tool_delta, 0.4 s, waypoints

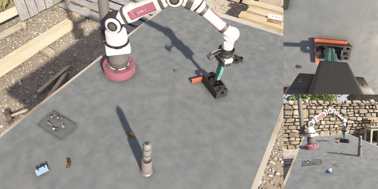R 371 818 881, -1 100 0, 31 0 -95, 0. Camera 880, 0 73 68, 100 0 0

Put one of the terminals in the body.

R502501518500500500499
